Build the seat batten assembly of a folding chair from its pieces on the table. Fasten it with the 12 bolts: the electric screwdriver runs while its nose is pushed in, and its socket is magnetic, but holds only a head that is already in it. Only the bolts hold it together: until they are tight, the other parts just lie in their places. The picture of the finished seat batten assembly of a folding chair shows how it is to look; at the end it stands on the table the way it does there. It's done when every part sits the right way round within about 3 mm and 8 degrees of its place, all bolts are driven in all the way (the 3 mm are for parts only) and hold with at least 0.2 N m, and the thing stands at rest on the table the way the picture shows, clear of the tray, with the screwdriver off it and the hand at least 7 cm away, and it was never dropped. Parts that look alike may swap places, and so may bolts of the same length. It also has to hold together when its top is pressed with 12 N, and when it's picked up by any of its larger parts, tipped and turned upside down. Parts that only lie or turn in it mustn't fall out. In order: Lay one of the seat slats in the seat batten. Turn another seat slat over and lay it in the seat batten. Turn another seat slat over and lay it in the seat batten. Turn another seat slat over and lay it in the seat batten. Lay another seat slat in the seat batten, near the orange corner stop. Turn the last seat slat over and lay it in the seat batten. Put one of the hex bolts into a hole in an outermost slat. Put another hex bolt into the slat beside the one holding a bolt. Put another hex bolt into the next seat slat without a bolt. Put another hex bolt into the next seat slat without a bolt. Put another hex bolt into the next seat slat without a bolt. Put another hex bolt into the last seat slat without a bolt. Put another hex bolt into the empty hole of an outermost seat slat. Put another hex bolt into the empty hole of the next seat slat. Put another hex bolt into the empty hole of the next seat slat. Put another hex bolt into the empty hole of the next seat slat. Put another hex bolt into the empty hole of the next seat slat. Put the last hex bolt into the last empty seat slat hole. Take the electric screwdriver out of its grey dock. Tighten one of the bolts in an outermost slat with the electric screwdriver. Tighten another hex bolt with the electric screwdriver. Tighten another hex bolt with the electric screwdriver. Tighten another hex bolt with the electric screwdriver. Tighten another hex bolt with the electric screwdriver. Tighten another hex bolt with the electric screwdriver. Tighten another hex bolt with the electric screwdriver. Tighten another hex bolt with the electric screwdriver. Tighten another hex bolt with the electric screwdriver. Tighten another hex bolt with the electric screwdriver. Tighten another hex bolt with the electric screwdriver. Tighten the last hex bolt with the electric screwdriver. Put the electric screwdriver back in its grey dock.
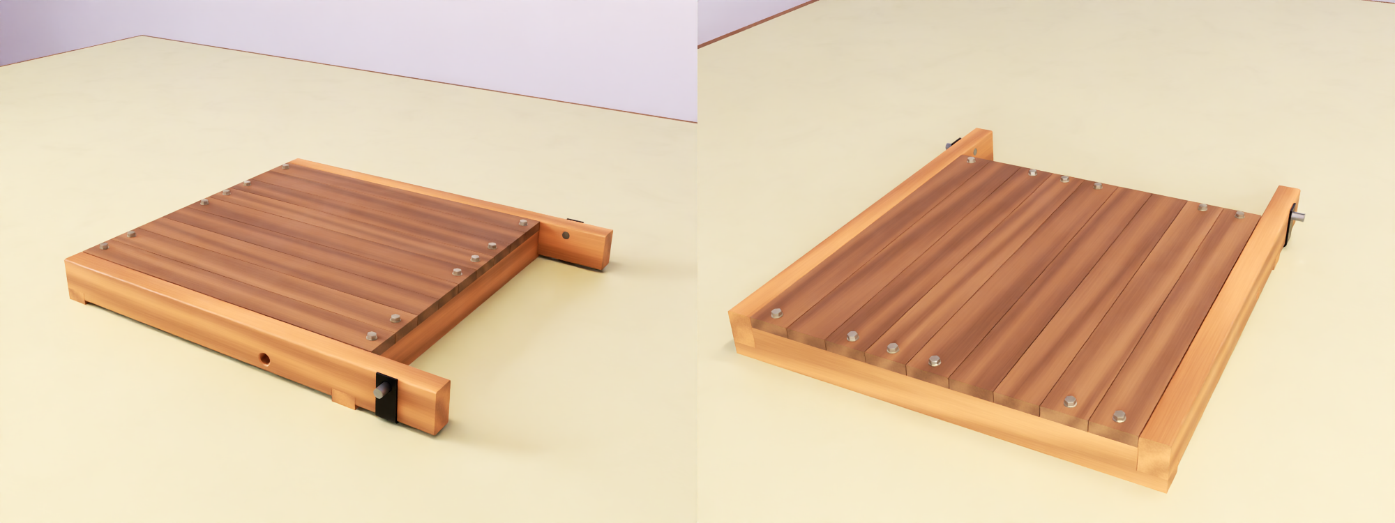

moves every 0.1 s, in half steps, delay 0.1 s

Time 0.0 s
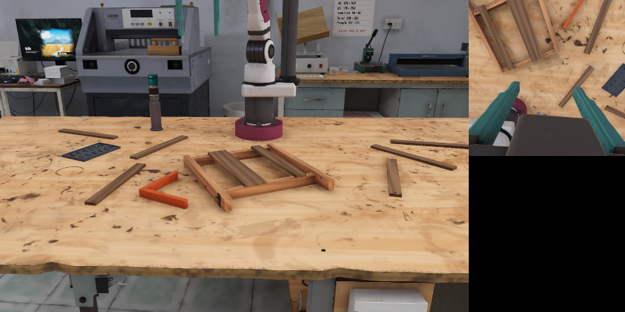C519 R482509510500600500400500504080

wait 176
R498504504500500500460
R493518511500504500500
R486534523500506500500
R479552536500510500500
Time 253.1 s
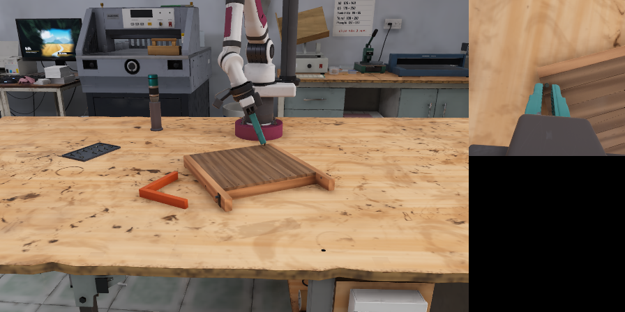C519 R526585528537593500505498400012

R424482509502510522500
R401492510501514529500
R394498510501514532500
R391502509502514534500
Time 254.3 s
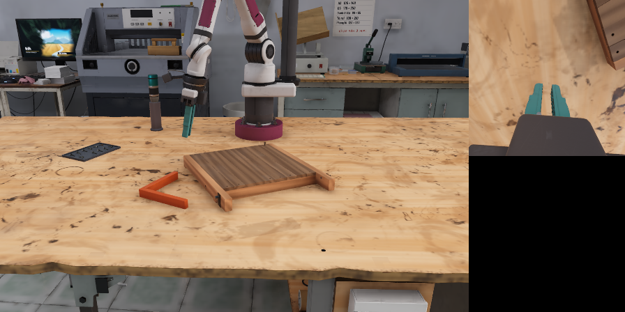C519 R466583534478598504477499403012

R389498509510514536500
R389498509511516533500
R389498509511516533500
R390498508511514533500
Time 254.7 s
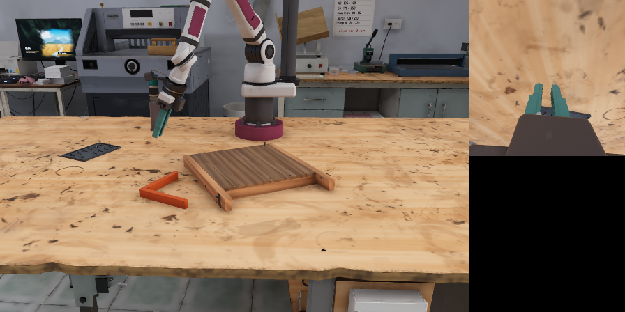C519 R443584536459590514467500406012

R390498508513514534500
R390498510515514533500
R390498510515514533500
R390500510514514531500
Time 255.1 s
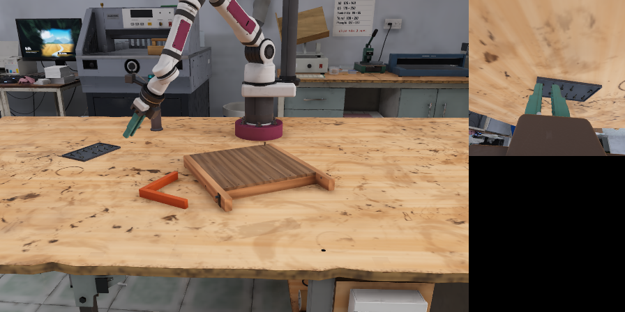C519 R420584538443577527457500410012

R391502509514514531500
R398512510515512528500
R411524511513510525500
R439532511508506516500
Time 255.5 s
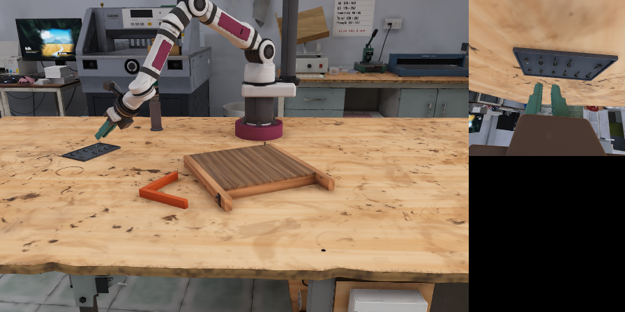C519 R398586540433562541448501415012

R468534510
R489524504
hold
hold
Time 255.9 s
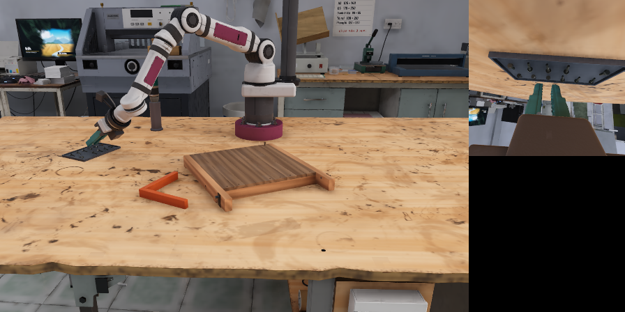C519 R392591541431558544446500416012

hold
hold
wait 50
R497504502500502500500
R491510505500506500500
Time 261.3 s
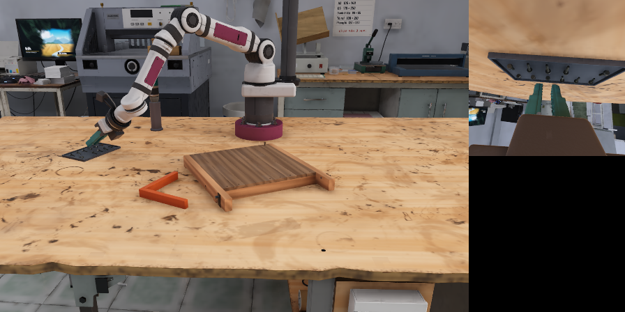C519 R392591541431557543447499415012

R491514505500506500500
R493514504500504500500
R497512502
R498510501
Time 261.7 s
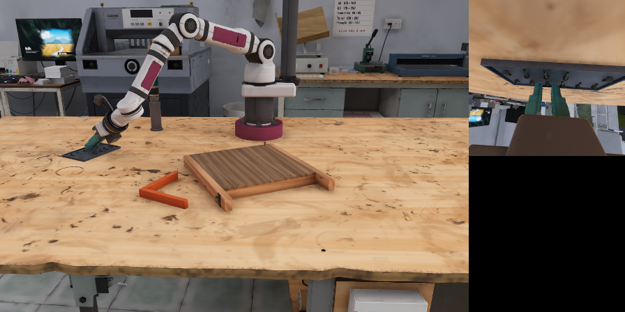C519 R390594542432558546444500417012

hold
R500502500500500500497
hold
hold
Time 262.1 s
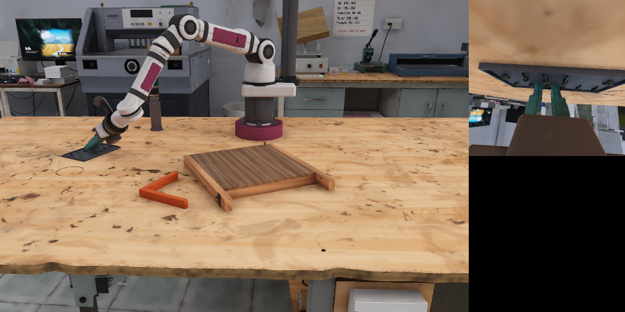C519 R390595542432557546443500418012

R501502502500500500497
hold
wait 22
R500498500
R500482500
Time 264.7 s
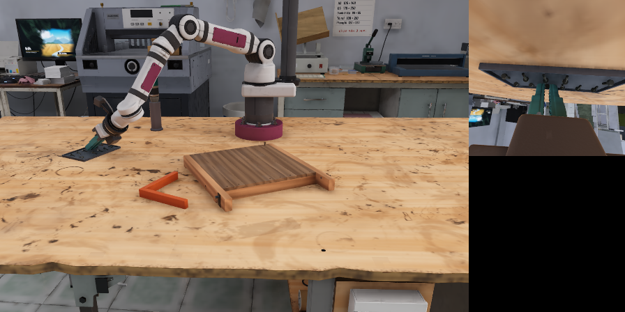C519 R390595542432557546444499417006

R506462499499500498500
R530448496495498491500
R558450491490496483500
R581468487486496476500
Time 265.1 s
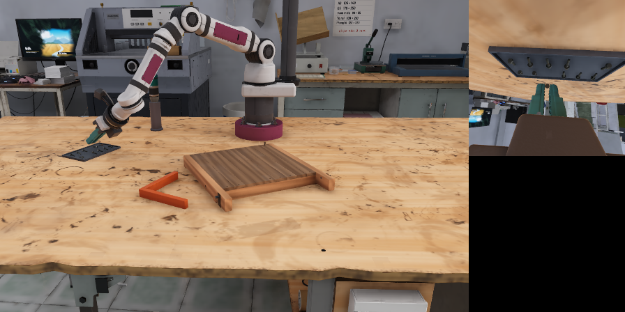C519 R393588542433560545444499417006

R596486485484496473500
R601494486483496471500
R603494485483496468500
R602496483483494468500
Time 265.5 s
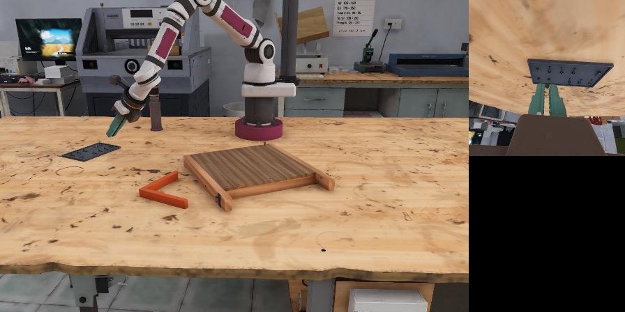C519 R412583539443575534448499415006

R602496483483494468500
R603496485483496468500
R605496484484496465500
R603496485484494465500
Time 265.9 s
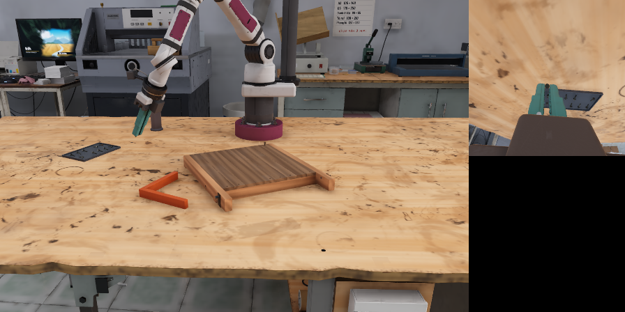C519 R433582536459589522451499413006

R603496485484494465500
R605496484485494467500
R604496482485494467500
R602496483486494464500
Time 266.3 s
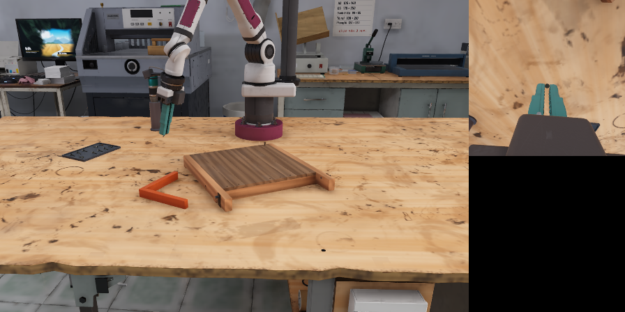C519 R454581532479597510455500411006

R602496483486494464500
R604496482486494464500
R604496482487494466500
R604494482487496466500
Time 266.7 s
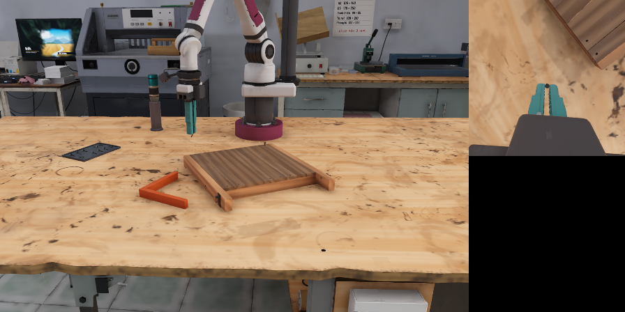C519 R476580529502600500459501409006

R605494484486496464500
R605494484486494464500
R602496483487494466500
R596504485488494468500
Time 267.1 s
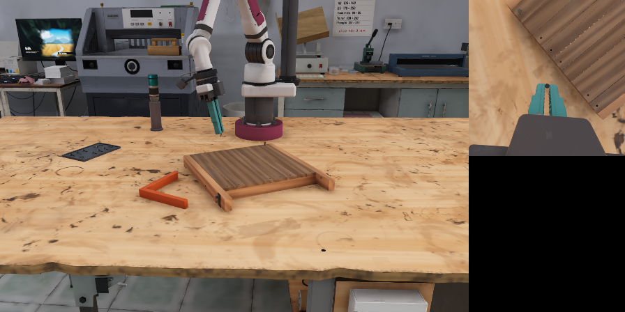C519 R497579526525597492463502407006

R581516487490496471500
R549526492493498481500
R519530496
R504520500
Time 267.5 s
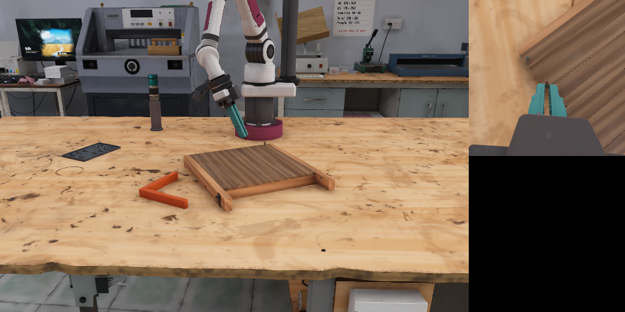C519 R513581523542590487466502406006

R502506499499500498500
R500500500
hold
hold
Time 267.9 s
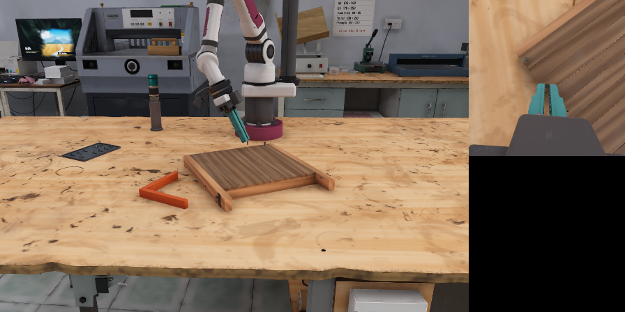C519 R514584523543589486466502406006

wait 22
R500502500
R500504500
R500506500
R500508500
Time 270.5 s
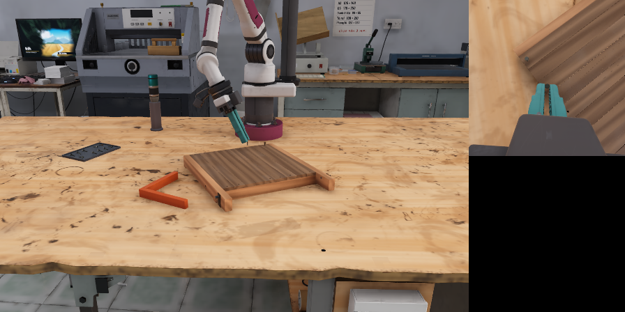C519 R514584523543589486466502406006

R502508499
hold
R502502499
R502502499
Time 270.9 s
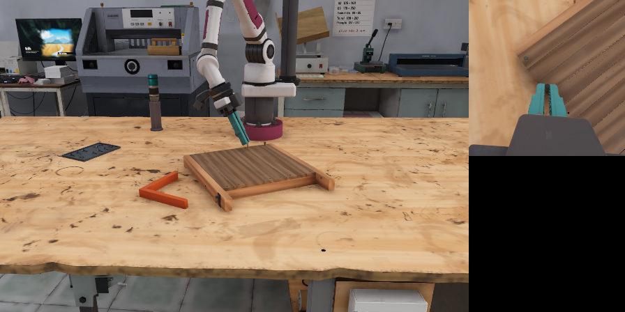C519 R514586523543589486466502406006

R502504499
R504504500
hold
R500502500
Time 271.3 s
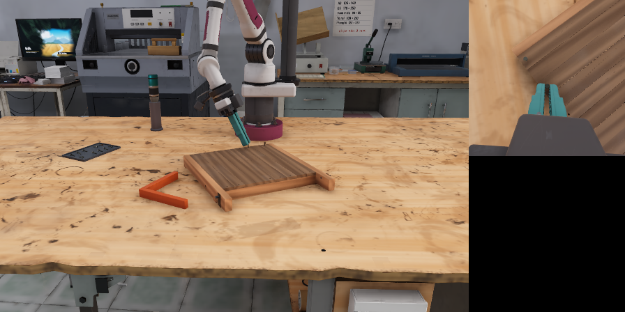C519 R514586523543589486466502406006

hold
hold
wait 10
R500502500
R500504500
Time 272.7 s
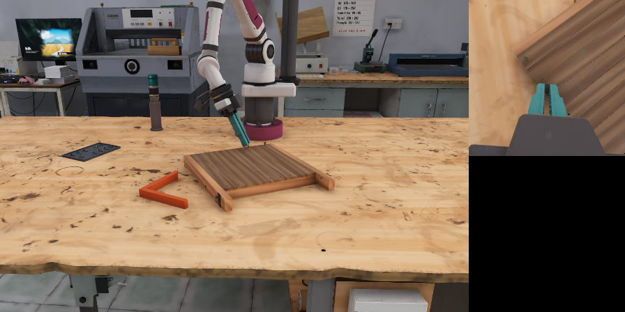C519 R514587523543589486466502406006

R500506500
R500506500
R500504500
hold
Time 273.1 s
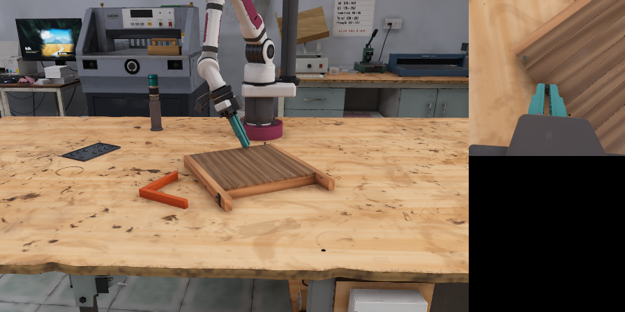C519 R514588523543589486466502406006

R500502500
hold
hold
hold
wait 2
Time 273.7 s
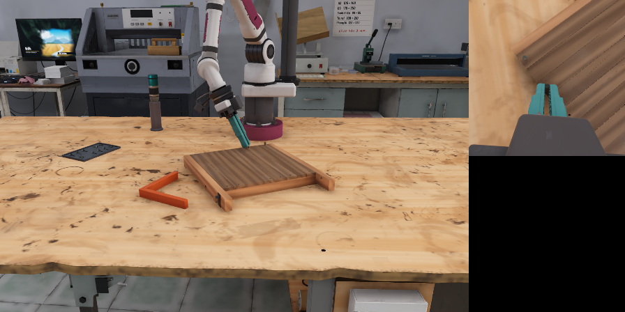C519 R514588523543589486466502406006

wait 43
R500502500500500500506
R500500500
R498488501
R496470500501500502500
R475464505502500508500
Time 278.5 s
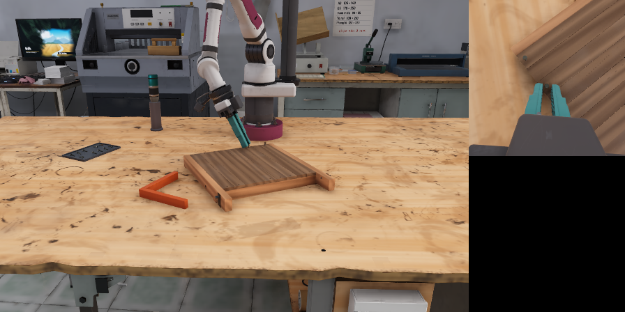C519 R514587523543589486466502406012

R442476512507500519500
R413490517510502529500
R399498518513502534500
R396502521514502536500
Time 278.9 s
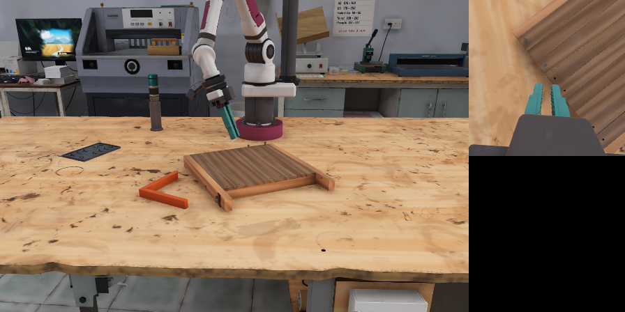C519 R503582525532594489465501406012

R396502521514502536500
R393502520514500538500
R393502520514500538500
R396502521515502537500
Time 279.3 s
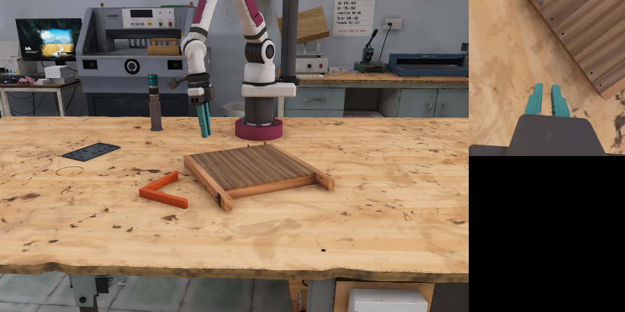C519 R482582529508600498464501407012

R394502522515502537500
R393502520514502538500
R393502520514502538500
R394500522514502538500
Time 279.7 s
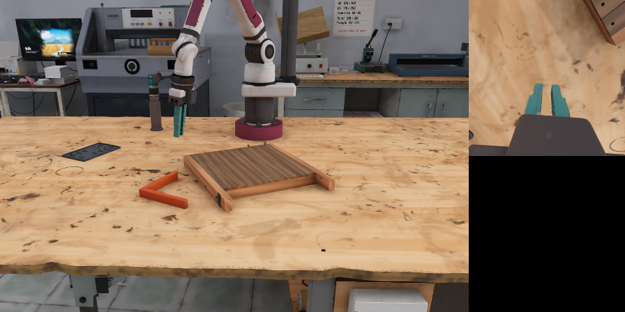C519 R460583533483598508462501407012

R394500522515502537500
R393500520515500537500
R393500520515500537500
R395500519514502538500
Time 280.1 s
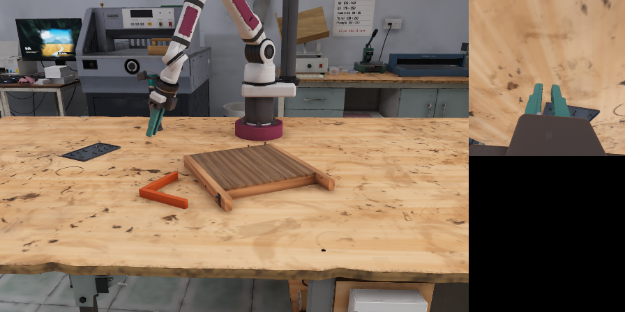C519 R438583538460590518461501408012

R395500519514502538500
R395500519514502538500
R393500520515500537500
R399508518514500536500
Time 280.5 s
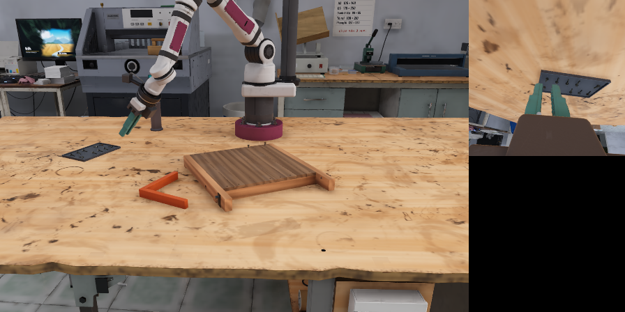C519 R416584542440575527460500409012

R409520520511500531500
R430530516509500523500
R460536510
R483530506501500506500
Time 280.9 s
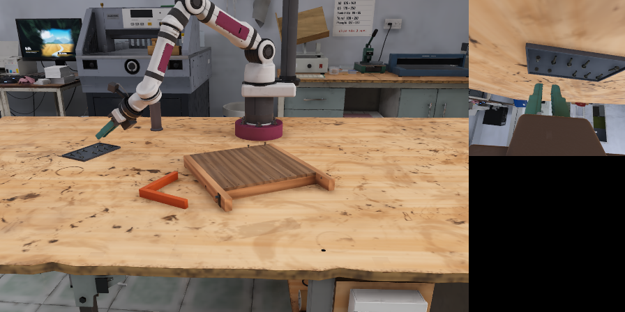C519 R397588546427559533459500409012

hold
R498504501
hold
hold
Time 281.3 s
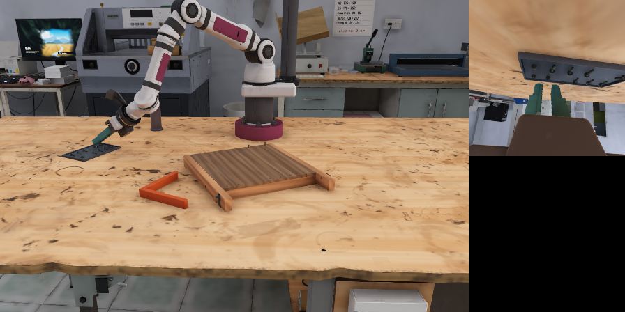C519 R395591547425557534459500409012

hold
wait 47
R496506500500502500500
R490516503500506500500
R490520503
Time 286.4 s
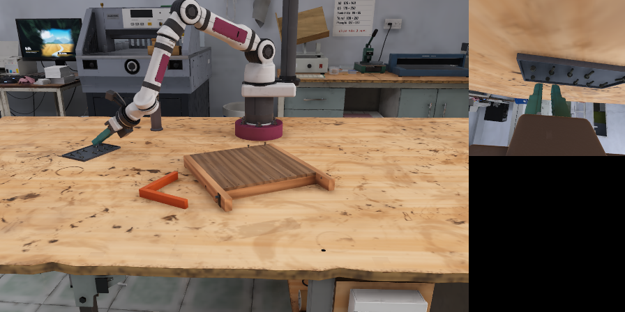C519 R394593547425557534458500409012

R495516503
R498508501
R500502500500500500497
R502502499500500500497
